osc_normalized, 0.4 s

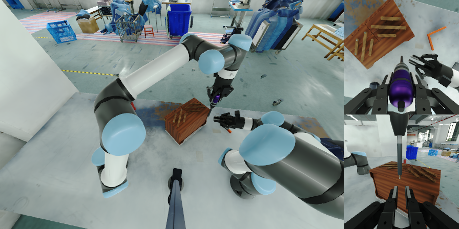R 384 -222 233, 18 97 -17, 98 -18 -1, 15. L 393 -161 406, -2 1 -100, 22 -97 -1, 36. Camera -86 11 856, 60 9 -80, 15 -99 0

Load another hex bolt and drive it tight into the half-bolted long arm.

[-0.085, -0.422, -0.079, -0.244, 0.260, -0.055, 0.78, -0.163, 0.427, -0.007, -0.005, -0.007, -0.125, 0.40]
